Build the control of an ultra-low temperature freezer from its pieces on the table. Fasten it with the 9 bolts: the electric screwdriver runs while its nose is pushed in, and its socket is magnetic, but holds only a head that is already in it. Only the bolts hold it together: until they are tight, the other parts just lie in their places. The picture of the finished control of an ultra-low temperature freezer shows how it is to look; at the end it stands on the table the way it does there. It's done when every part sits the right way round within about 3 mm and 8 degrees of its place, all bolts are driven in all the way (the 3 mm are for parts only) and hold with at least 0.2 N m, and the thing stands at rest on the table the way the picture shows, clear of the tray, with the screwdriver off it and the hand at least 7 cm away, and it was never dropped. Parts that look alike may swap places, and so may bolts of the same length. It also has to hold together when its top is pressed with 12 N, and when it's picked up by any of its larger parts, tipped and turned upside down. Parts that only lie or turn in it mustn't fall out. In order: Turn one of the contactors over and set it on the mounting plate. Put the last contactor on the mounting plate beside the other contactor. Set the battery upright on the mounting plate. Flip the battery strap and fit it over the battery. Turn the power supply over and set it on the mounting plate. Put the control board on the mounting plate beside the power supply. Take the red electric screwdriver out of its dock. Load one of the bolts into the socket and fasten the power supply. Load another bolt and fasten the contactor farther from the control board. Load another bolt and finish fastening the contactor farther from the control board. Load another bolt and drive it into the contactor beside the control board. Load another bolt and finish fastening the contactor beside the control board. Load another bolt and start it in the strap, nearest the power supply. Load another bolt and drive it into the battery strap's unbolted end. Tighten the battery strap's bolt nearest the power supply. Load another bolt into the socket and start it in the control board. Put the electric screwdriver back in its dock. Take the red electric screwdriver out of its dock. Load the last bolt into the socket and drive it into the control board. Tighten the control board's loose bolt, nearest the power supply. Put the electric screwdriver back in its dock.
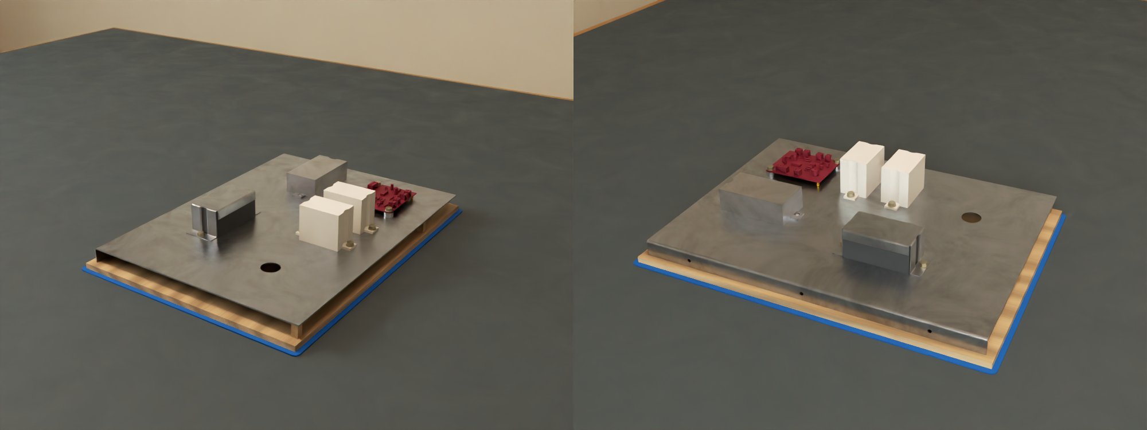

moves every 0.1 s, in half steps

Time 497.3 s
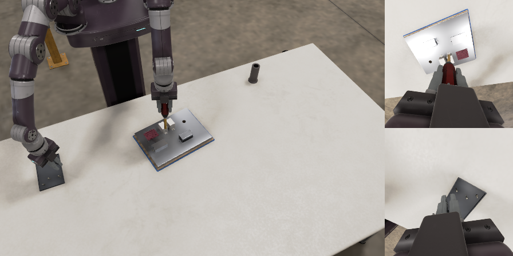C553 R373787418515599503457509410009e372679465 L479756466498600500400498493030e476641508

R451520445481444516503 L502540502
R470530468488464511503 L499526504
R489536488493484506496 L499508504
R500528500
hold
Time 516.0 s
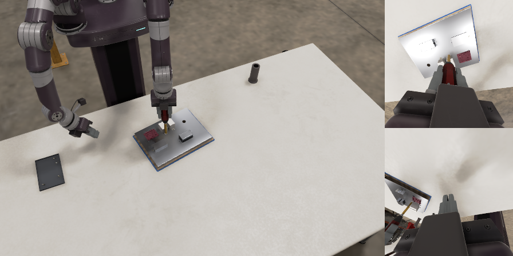C553 R408786460546586520415536539002e381670470 L478764467499600501400499494030e476649505

R550496563540552497500
R550496563543552499500
R550496563543550501500
R548496561543548501500
R542496552537540500500 L501506504
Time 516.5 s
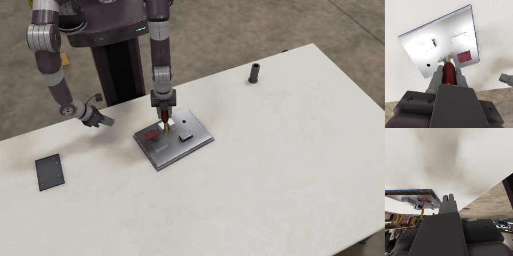C553 R421785476558577527445512583002e387673470 L478764467499600501400499494030e475649505

R531498540529530500500
R520498524516518501500 L500506502
hold
hold
hold
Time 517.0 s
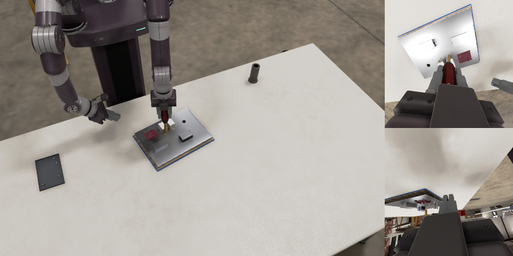C553 R426785481562573529458500591002e389674471 L478765467499600500400499494030e475649504

hold
L500506502
hold
hold
hold
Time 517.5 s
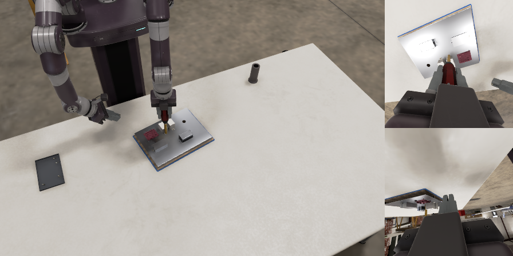C553 R426785481562573529458500591002e389674471 L478765467499600500400499494030e475649504

L502506502
hold
hold
hold
hold
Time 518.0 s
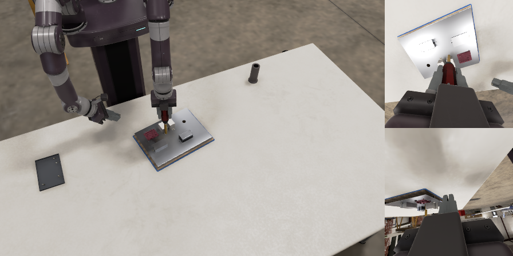C553 R426785481562573529458500591002e389674471 L478765467499600501400499494030e476649504

hold
hold
hold
hold
hold
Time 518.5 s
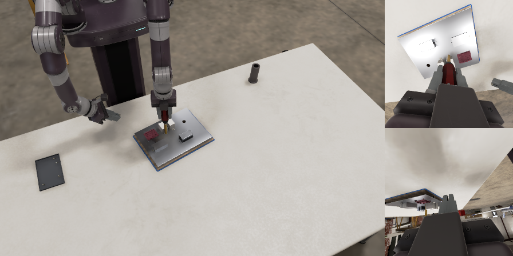C553 R426785481562573529458500591002e389674471 L478765467499600500400499494031e476649504

hold
hold
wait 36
L500504502
L501494504
L501484504
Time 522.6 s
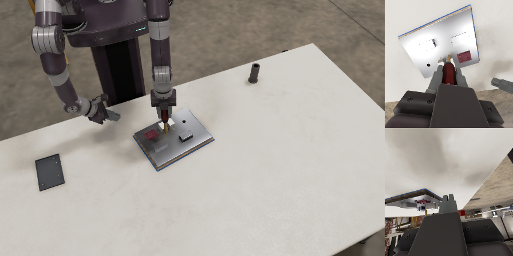C553 R426785481562573529458500591002e389674471 L478764467499600500400499494031e475648505

L502474502
L502458500
L497444505498498502500
L488436513497496507500
L474452522494490511500
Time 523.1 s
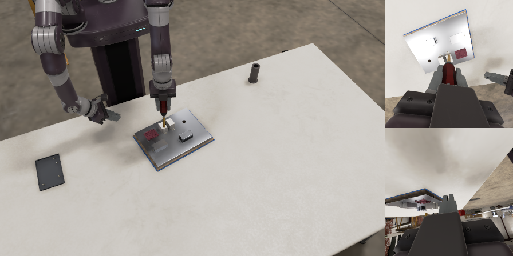C553 R426785481562573529458500591002e389674471 L476752468496600498400496491031e475639509

R500498502500502500500 L462476531494486518500
L457490536492486520500
L455492538492484520500
L454494541494484522500
L454492541495484524500
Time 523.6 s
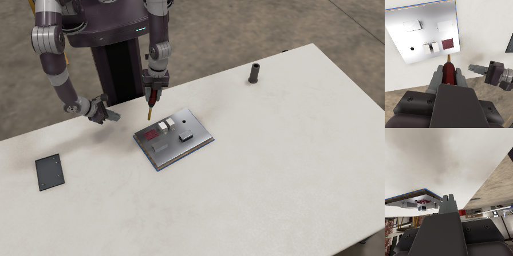C553 R426785481562573529458500591002e389674471 L464750478479597490405478478030e474632515

L453496539495484524500
R501500504 L453496539494486522500e498496517
R510500506 L453496539494486522500
R517502511 L455496538497486523500
R519502512 L462498533496488519500
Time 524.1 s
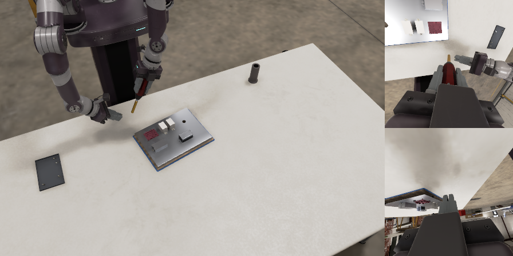C553 R428786482562573529458499591002e391674471 L452749487462591482415459467030e473632521

R519502510 L469498527497490515500
R512502508 L481500516498494511500
R505500505 L493498508
hold
hold
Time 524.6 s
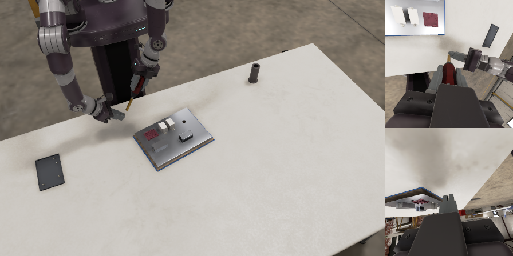C553 R430786483562573529458500591002e393675472 L449750490458588480419453464030e472633524

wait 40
R502496502
R508486500502500498500
R513476501
R513474503
R511476504
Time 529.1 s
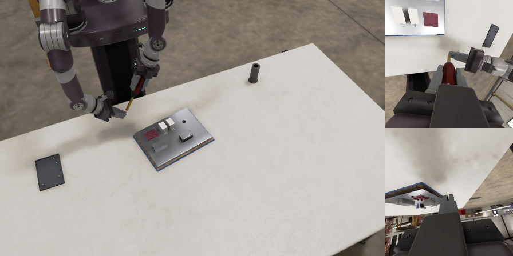C553 R432783483562573529458499591002e395672472 L449750490458589480419453464030e472633524

R509482504
R505490505
R505496503
R503498503
R501498504
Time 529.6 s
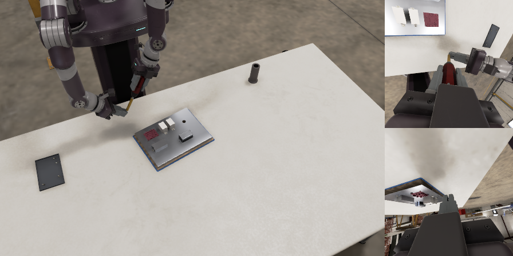C553 R434780483562572529458499591002e396670473 L449750490459589480419454464030e472633524

R497496505
R497496503
R498496500
R500496498502498500500
R502498498
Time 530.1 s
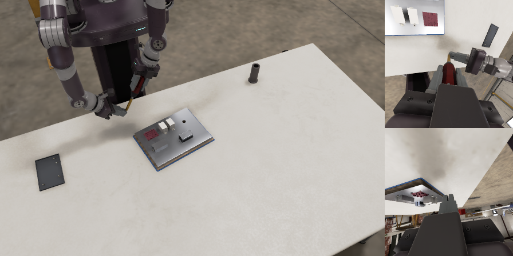C553 R433780483562572530458499591002e395669473 L449749490458588480419453464030e472633524

R504498499
R504498501
hold
R499498504
R501498506
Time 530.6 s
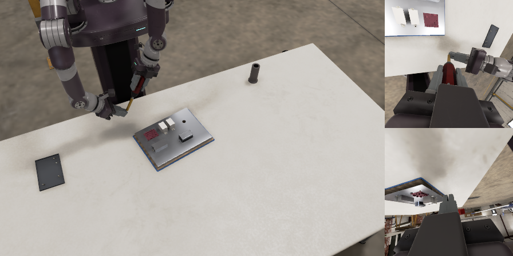C553 R434780483562572530458499591002e396670473 L449749490458589479419454464030e472633524

R503498505
hold
hold
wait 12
R505494503
R507488505
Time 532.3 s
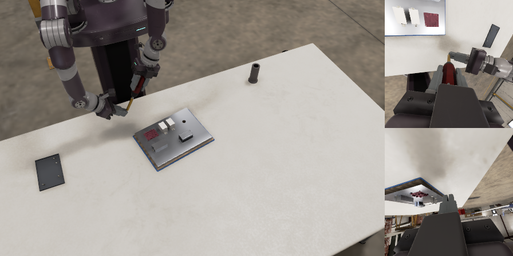C553 R434780484562572530458499591002e396669473 L449749490459589480419454464030e472632524

R505488505500500498500
hold
R501496504
R496502501
hold
